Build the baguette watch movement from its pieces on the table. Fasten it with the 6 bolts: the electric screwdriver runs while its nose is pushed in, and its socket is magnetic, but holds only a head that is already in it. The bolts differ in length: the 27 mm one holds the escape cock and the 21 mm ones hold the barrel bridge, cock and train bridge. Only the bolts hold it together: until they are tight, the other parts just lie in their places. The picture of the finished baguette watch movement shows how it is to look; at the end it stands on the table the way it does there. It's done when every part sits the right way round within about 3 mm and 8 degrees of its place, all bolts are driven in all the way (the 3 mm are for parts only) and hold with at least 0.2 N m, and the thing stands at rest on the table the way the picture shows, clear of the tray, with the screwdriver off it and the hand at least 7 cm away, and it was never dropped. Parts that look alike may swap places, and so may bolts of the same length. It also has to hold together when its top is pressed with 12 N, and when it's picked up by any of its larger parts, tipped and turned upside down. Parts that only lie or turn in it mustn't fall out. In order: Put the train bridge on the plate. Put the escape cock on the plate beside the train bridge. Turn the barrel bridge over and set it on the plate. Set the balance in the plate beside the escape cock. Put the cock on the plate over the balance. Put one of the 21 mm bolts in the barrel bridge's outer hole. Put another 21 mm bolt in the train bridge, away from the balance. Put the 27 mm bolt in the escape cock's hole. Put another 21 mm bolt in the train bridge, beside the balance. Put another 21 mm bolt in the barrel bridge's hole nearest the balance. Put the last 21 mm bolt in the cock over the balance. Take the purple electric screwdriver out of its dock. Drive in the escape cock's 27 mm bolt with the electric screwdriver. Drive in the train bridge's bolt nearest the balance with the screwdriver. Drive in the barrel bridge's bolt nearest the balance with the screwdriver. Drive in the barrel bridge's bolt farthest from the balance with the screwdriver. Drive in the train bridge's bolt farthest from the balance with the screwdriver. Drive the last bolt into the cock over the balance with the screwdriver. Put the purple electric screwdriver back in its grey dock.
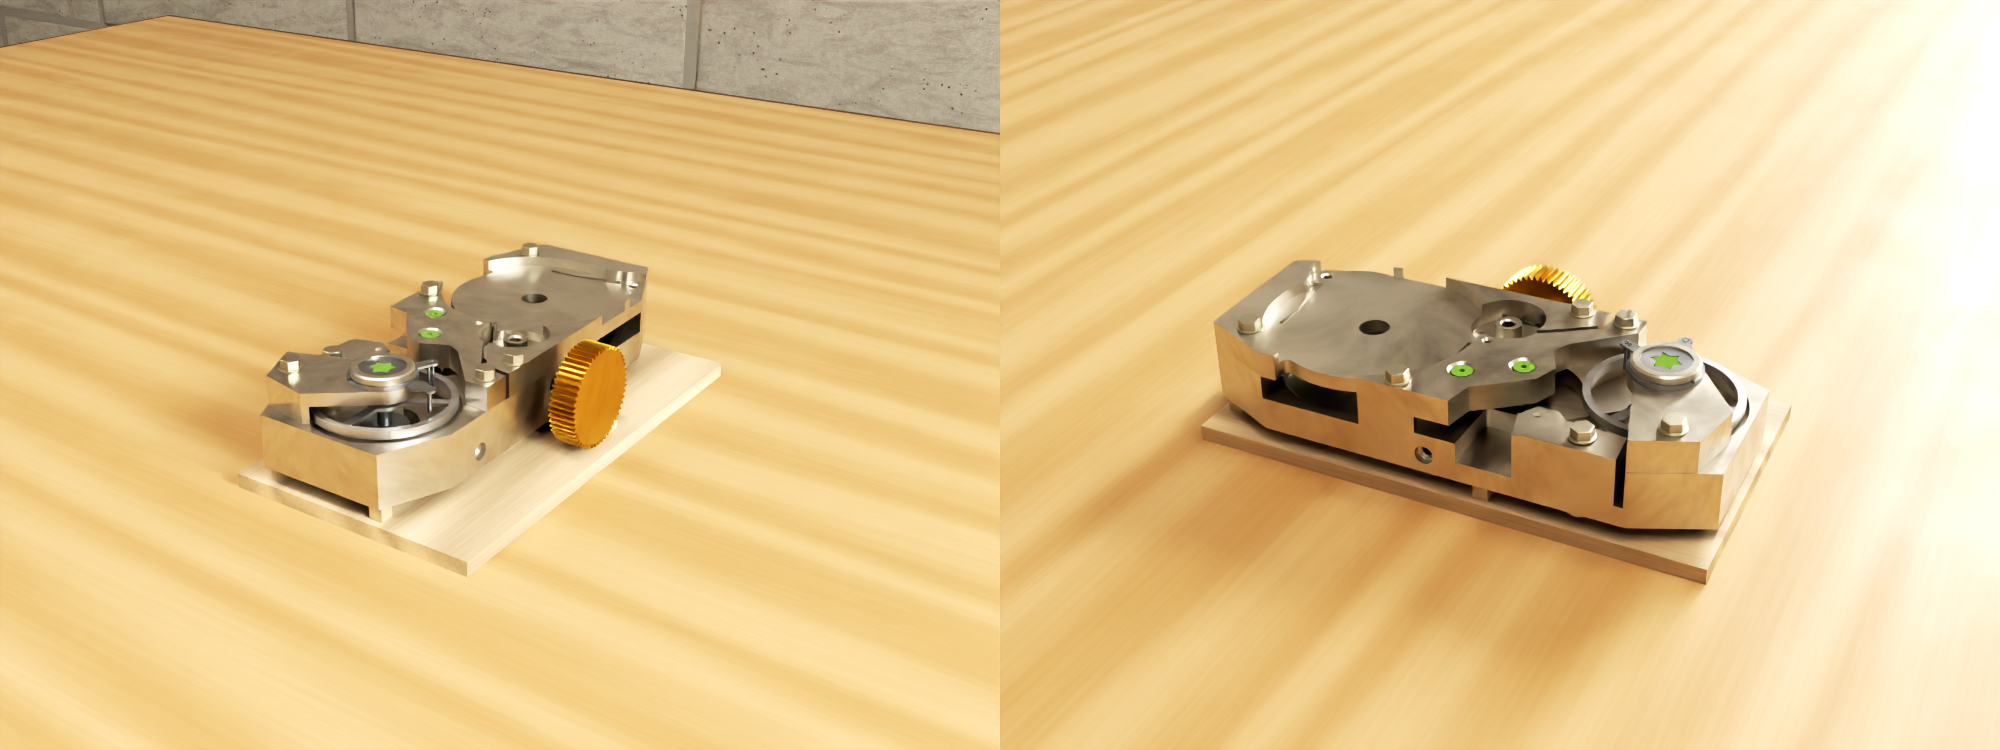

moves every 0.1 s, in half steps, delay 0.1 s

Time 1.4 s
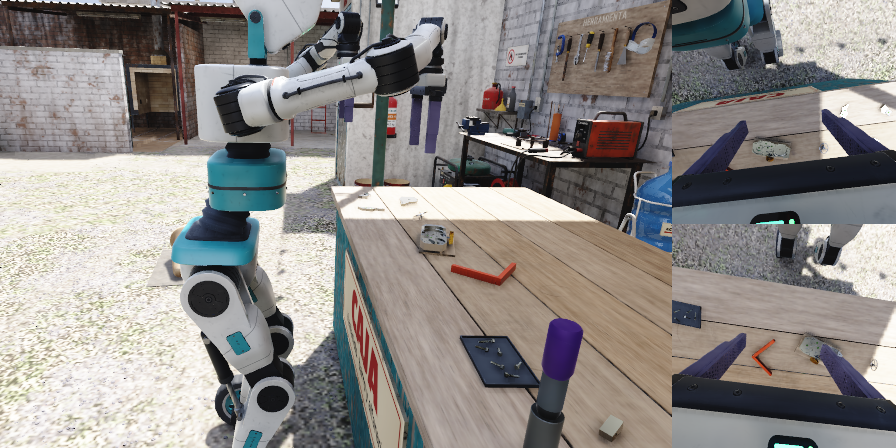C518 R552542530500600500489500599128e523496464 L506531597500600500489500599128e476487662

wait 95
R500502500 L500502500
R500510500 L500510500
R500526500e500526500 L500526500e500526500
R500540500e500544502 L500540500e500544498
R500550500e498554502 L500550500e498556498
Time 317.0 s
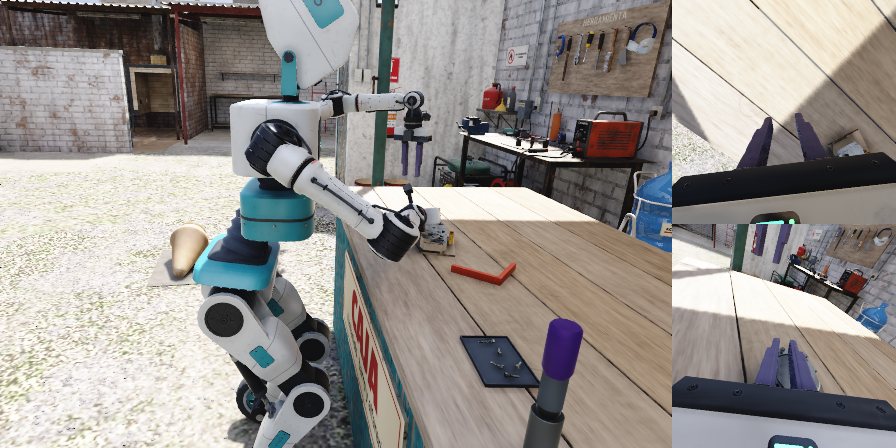C518 R575608600536527589592478469016e529579468 L569584652505600502582497443039e495524675

hold
hold
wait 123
R498492498
R496474492
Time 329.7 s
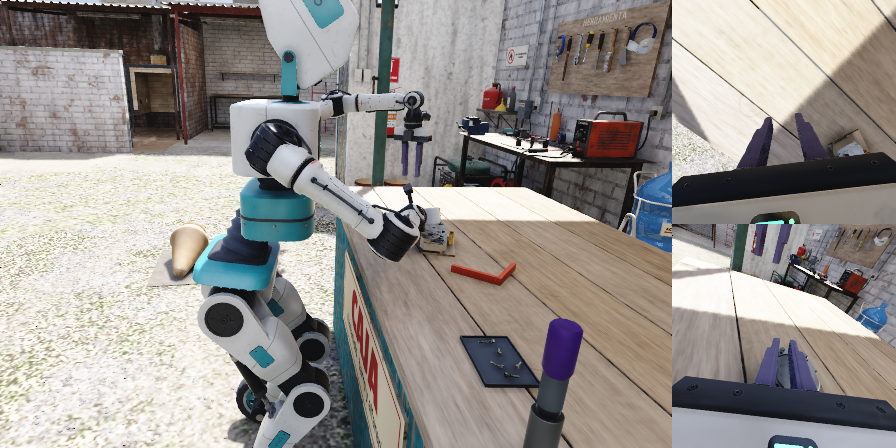C518 R575607600536528589592478469016e529579468 L569584652505600502582497443039e495524675

R497460472e497490470
R497460440500504504500e483494443
R498468414499508510500e474492423
R499480400497514518500
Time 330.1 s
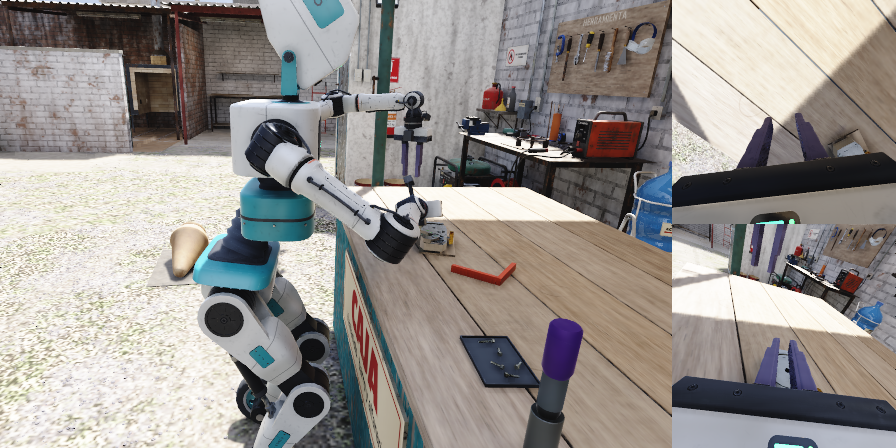C518 R575600590538528588592480467016e528577461 L569584652505600502582497443039e495524675

R501490396497522526500
R503496396498530532500e459492432
R503500394500538538500
R503500392502548544500e455500450
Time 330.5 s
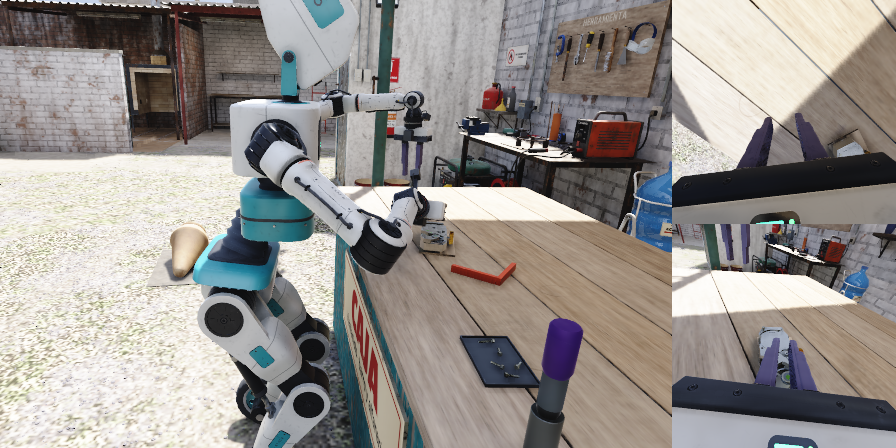C518 R575597567546539579587498450016e520575444 L569584652505600502582497443039e495524675

R503500390504554546500
R503500390508556544500
R503502390512558543500e466492464
R503502392514560543500
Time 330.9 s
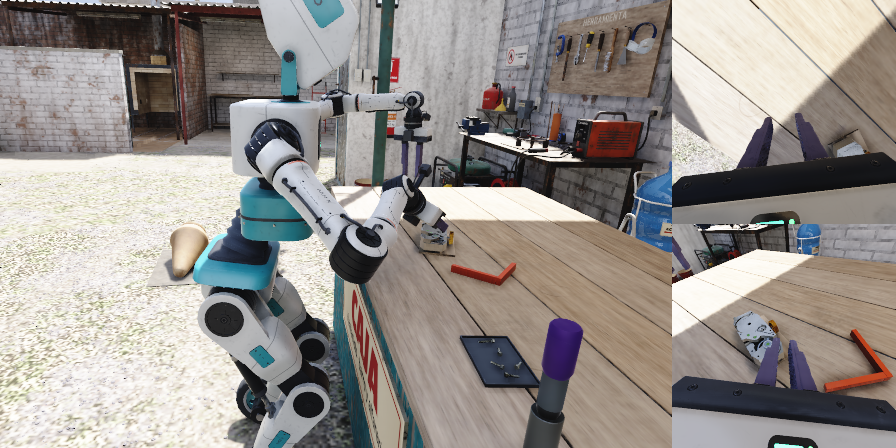C518 R575597543559553561557526422016e510575434 L569584652505600502582497443039e495524676

R505504392516562543500
R505508392518562543500
R505508392520562543500e472476469
R505508392522562541500
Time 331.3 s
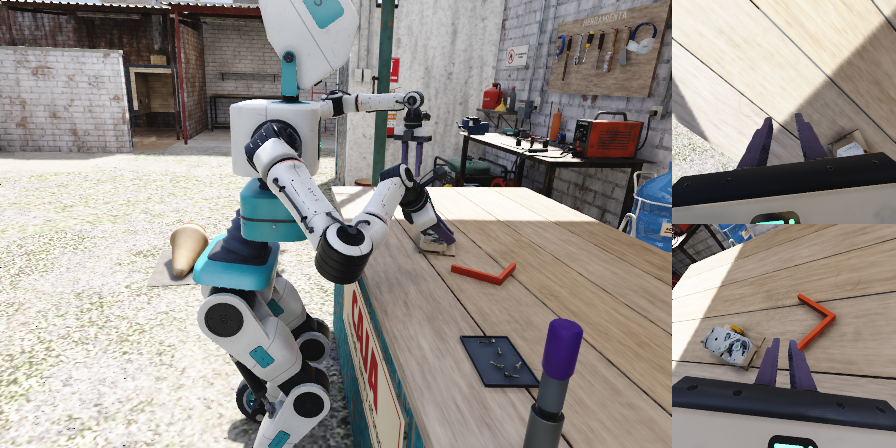C518 R575598520562567541506548412016e503572427 L569584652505600502582497443039e495524675

R505506392520562541500
R503506392520562543500
R503502392520562541500
R501504392516560541500
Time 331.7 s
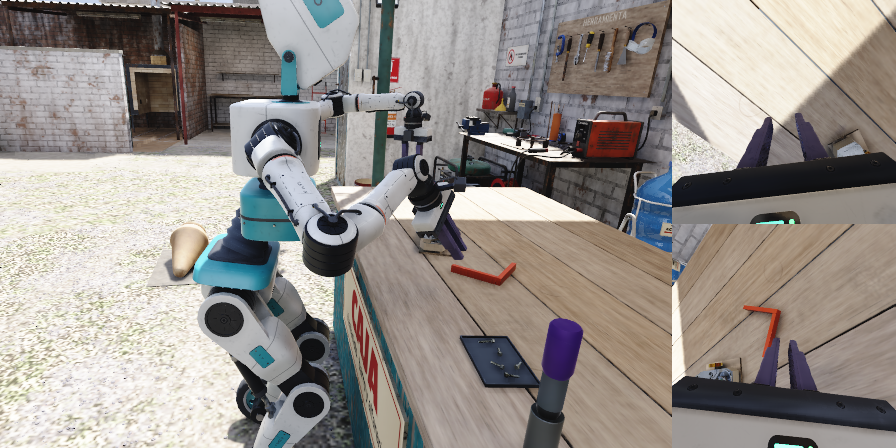C518 R576599496554580525452554431016e497566421 L569584652505600502582497443039e495524675

R503508392514560541500e497472488
R503510394512558543500
R503512394508558542500
R503514394504558542500e520486505
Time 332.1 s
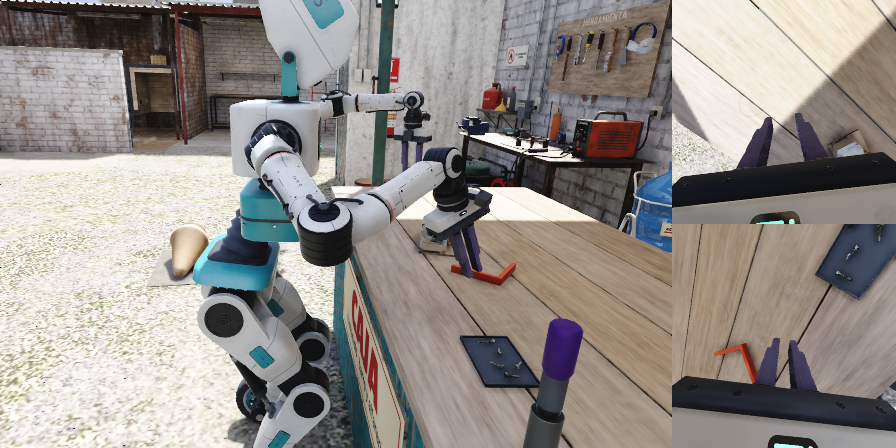C518 R576601472535593514413537468016e496560418 L569584652505600502582497443039e495524675

R503516394500554540500
R505520396496548536500
R503524398494542530500
R503528396491534522500
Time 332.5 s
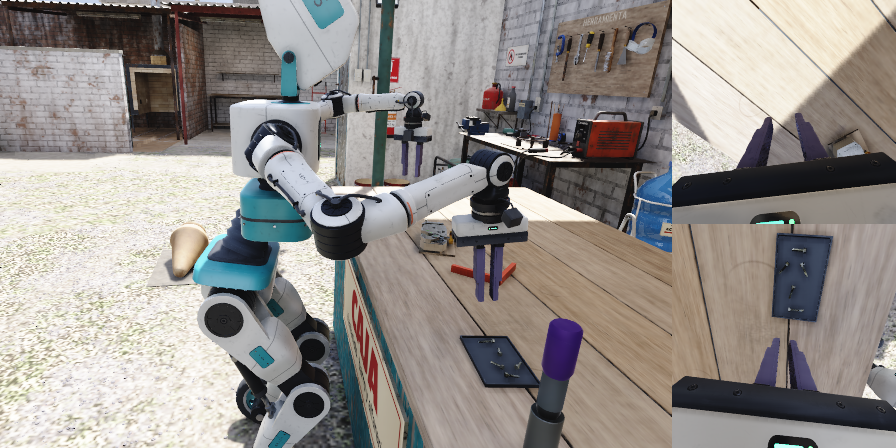C518 R577605449510599506401510506016e501558420 L569584652505600502582497443039e495524675

R501536400491524514500
R502546410494514508500
R503548432496508504500
R502544468
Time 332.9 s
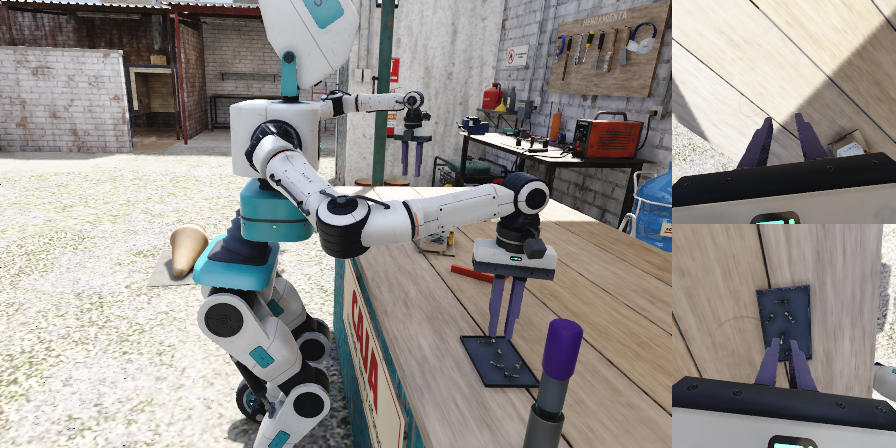C518 R577613429499600502403499522016e503558421 L569584652505600502582497443039e495524675

R502532492
hold
hold
R502500500
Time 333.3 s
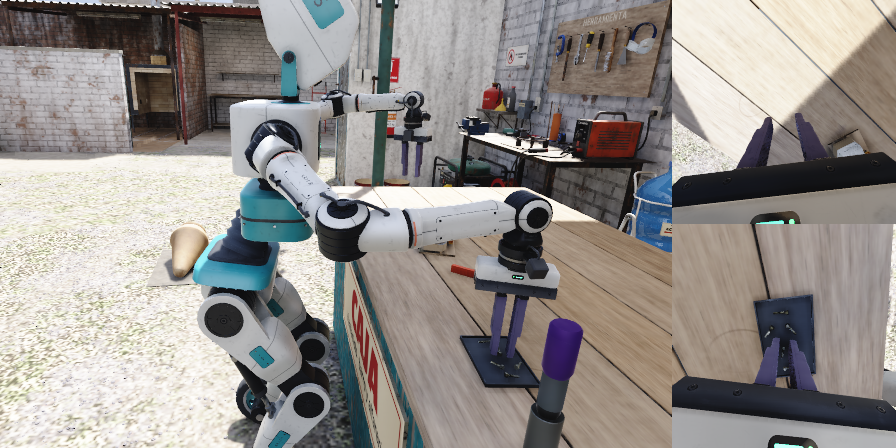C518 R577619426499600501403499523016e503559421 L569584652505600502582497443039e495524675

hold
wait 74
R500502500498500500504
R498508502
R498512504
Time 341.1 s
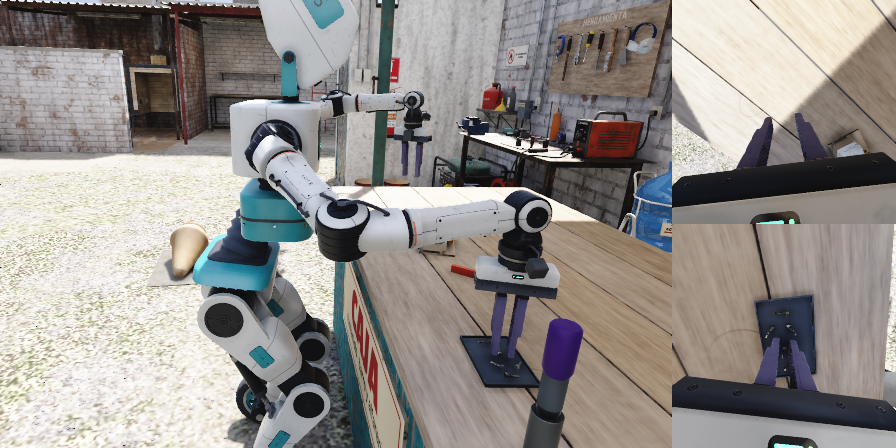C518 R577619426500600500403500523016e503559421 L569584652505600502582497443039e495524675

R498510502
R500508500
R500506500500500500497
R500504500
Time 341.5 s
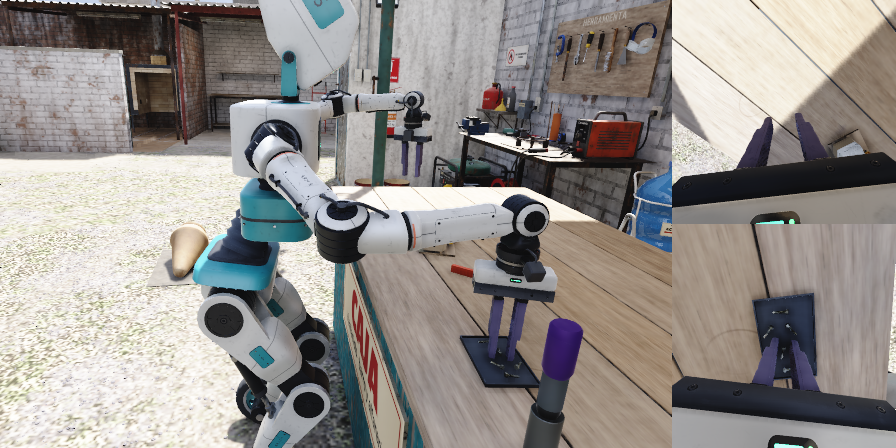C518 R577621427500600499403500523020e503560421 L569584652505600502582497443039e495524675

hold
R500500500500500500480
hold
hold
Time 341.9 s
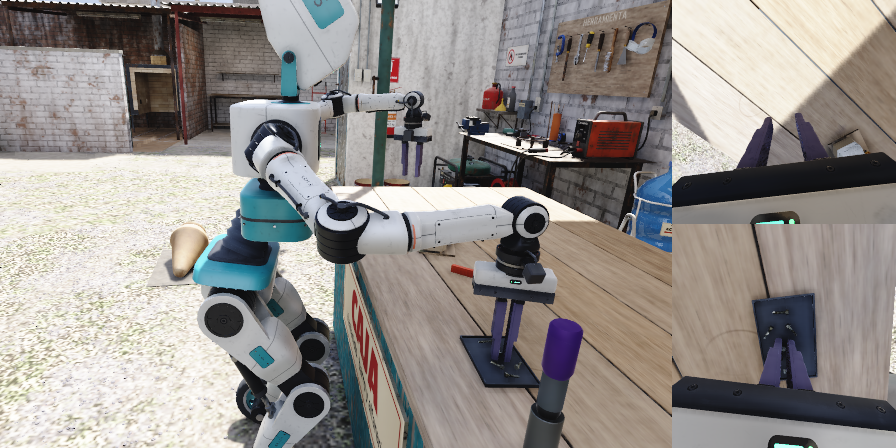C518 R577621427500600499403500523008e503560421 L569584652505600502582497443039e495524675

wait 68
R500492500
R500472500
R501454514502498500500
R498444542504492500500
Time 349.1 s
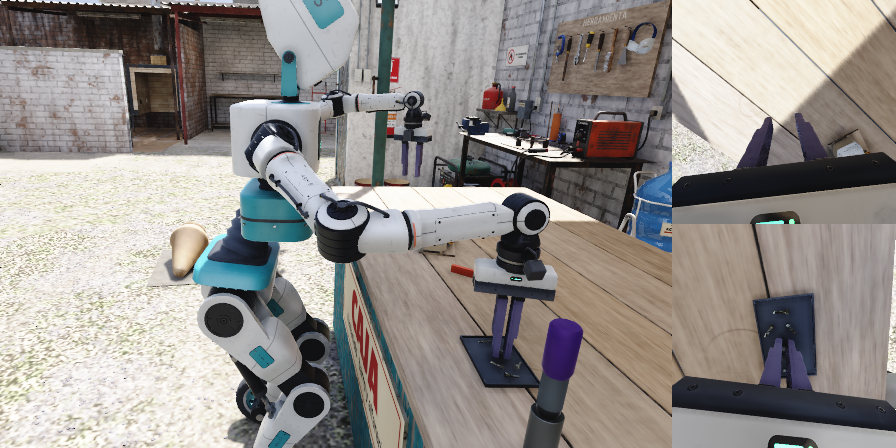C518 R577619427500600499403500523008e503559421 L569584652505600502582497443039e495524675

R497448570506482498500
R502460588510470496500
R505474600516458493500
R507482608522444491500
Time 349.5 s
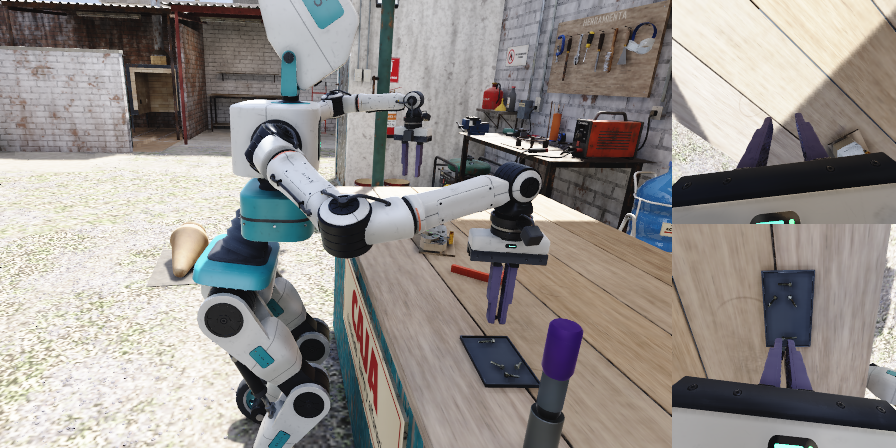C518 R577608440502600504400502509008e504558422 L569584652505600502582497443039e495524675

R509486610525434485500
R514490611525428479500
R514492611525426475500
R510488612525428471500
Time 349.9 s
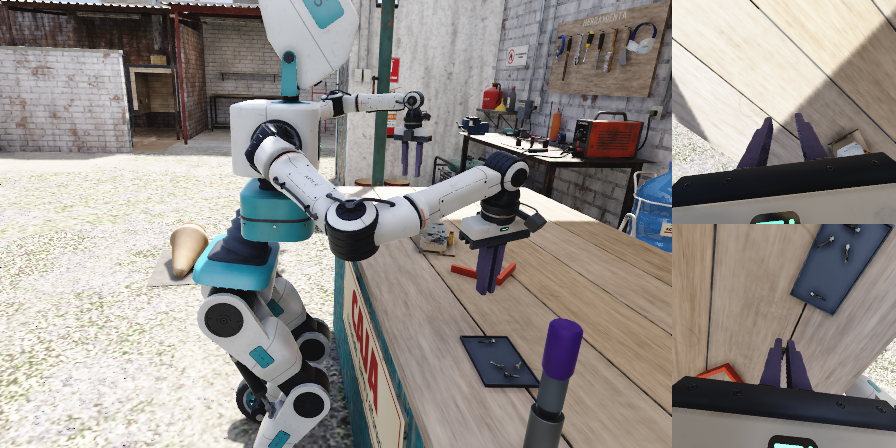C518 R579605464507597522408515463008e507561424 L569584652505600502582497443039e495524675

R506486614522432467500
R506484614522434463500
R504482612520436461500
R502482612520438459500
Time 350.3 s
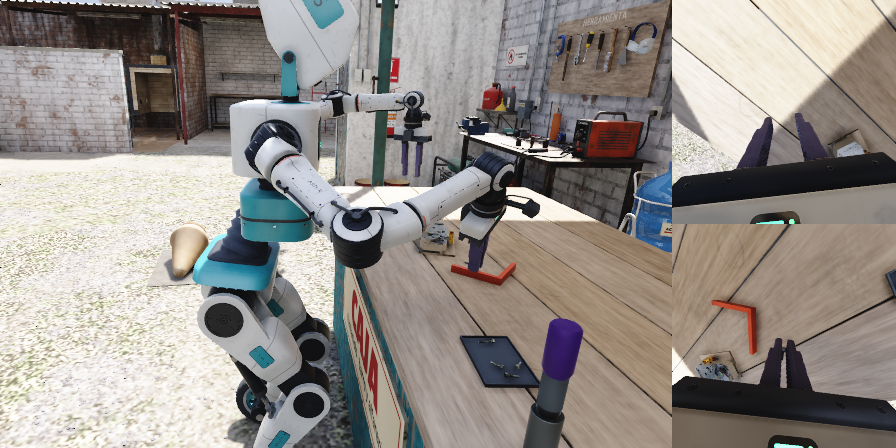C518 R581602489512589543446542428008e509565428 L569584652505600502582497443039e495524675

R498482612518442455500
R494482614518444451500
R492482617517446447500
R492484615515448445500
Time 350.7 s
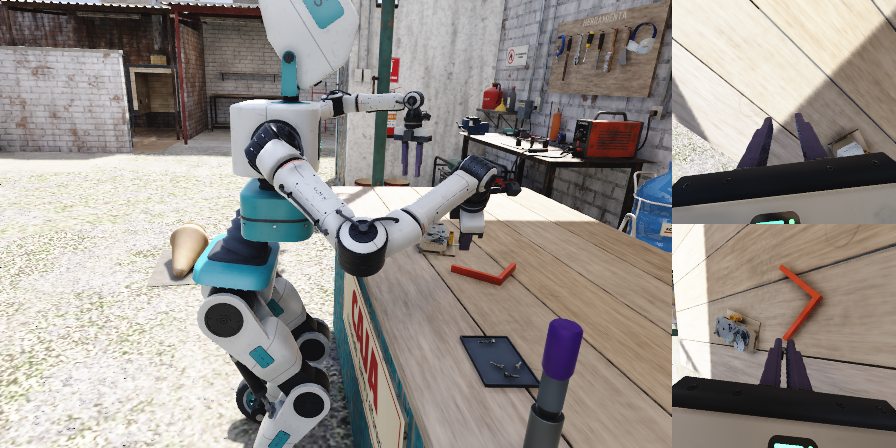C518 R581598515517578561499562421008e512572433 L569584652505600502582497443039e495524675

R490486613515450441500
R486488611515452439500
R481490609515456435500
R479490609513458431500
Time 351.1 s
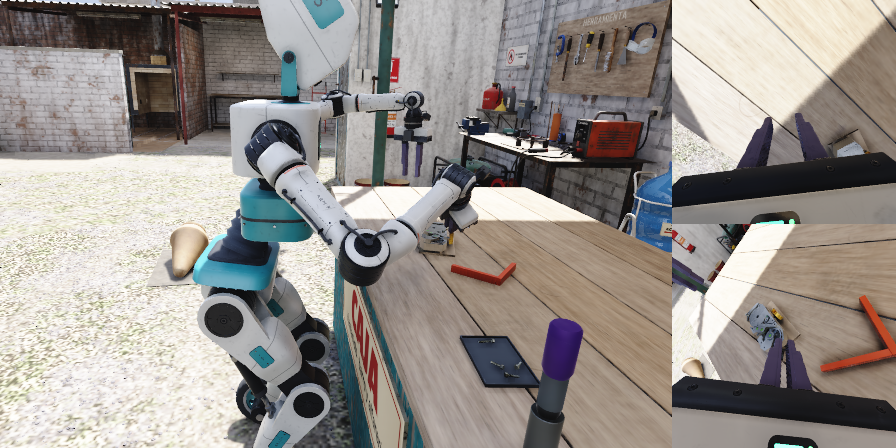C518 R578595540521561576555557439008e513580440 L569584652505600502582497443039e495524675

R479492609513462431500
R479496605511468435500
R479502603509476443500
R481508601508482456500
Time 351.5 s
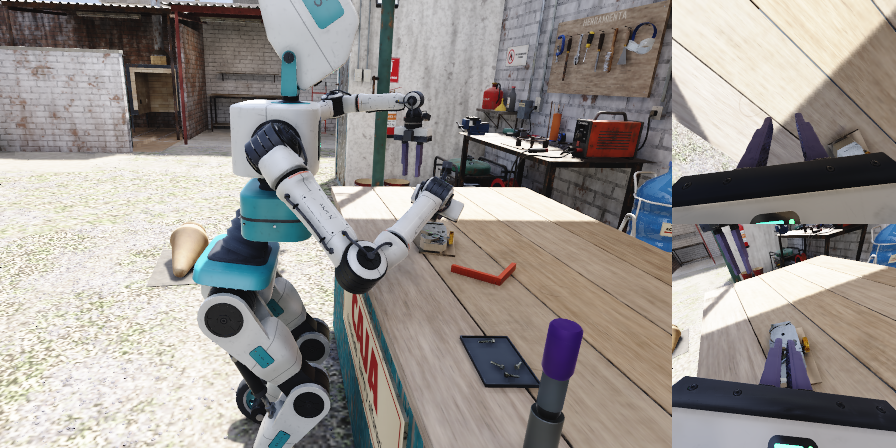C518 R574593564523543587590524464008e512589450 L569584652505600502582497443039e495524675

R487520593504488470500
R494536572503494484500
R498544546502498492500
R501540520
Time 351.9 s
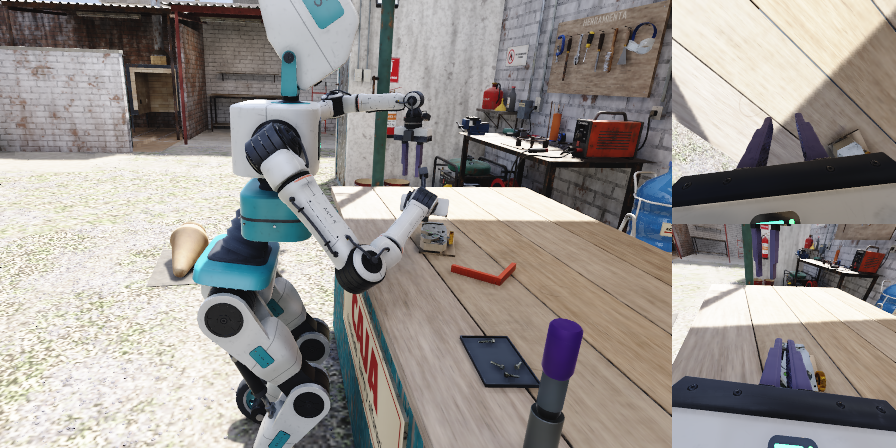C518 R571597584524533592597502475008e513595462 L569584653505600502582497443039e495524675

R502528504
hold
R500504498
hold
